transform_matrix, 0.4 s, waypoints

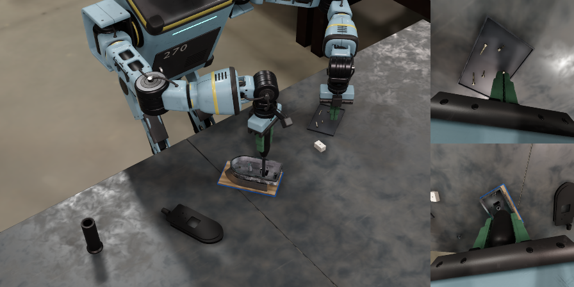R 591 -52 949, 1 0 -100, 34 -94 1, 35. L 501 334 788, 1 -1 -100, 66 75 0, 2. Base. Camera 1573 -868 2164, -61 40 -69, 58 81 -4
right matrix: 0.939 0.342 0.012 0.591 0.343 -0.940 -0.003 -0.052 0.010 0.007 -1.000 0.949; gripper: 0.035
left matrix: -0.747 0.665 0.006 0.501 0.665 0.747 -0.006 0.334 -0.009 -0.001 -1.000 0.788; gripper: 0.002
base: 0.000 0.000 0.000

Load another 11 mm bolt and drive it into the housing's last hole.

right matrix: 0.940 0.342 0.010 0.591 0.342 -0.940 -0.002 -0.052 0.009 0.005 -1.000 0.944; gripper: 0.000
left matrix: -0.748 0.664 0.004 0.501 0.664 0.748 -0.005 0.334 -0.006 -0.001 -1.000 0.798; gripper: 0.000
